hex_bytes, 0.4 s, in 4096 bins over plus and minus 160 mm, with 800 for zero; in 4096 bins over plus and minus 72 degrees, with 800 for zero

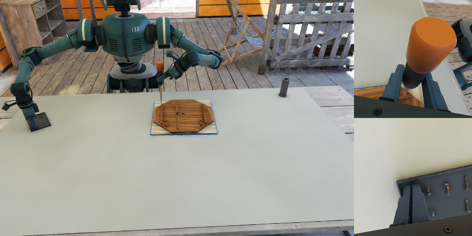R -728 778 1112, 1 100 0, -56 0 83, 2. L -94 602 1276, -77 59 24, 30 0 95, 29. Base. Camera 793, -1 55 83, 100 1 0

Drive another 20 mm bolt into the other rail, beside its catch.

800800800800800800FFF7CF85A842800800800FFF800800800
